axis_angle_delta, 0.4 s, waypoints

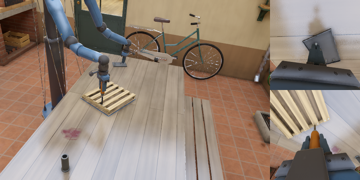R 591 -314 199, 0 0 -100, 88 -48 0, 30. L 359 493 31, -14 0 -99, 3 -100 0, 2. Base. Camera 1273 -1474 1065, -30 79 -54, 90 42 12

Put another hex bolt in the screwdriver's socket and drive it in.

right position: 0.0 0.0 -0.7; gripper: 0.1
left position: 2.0 -3.6 2.6; rotation: -0.40 -0.23 -0.89 11.2; gripper: 0.0
base: 0.0 0.0 0.0
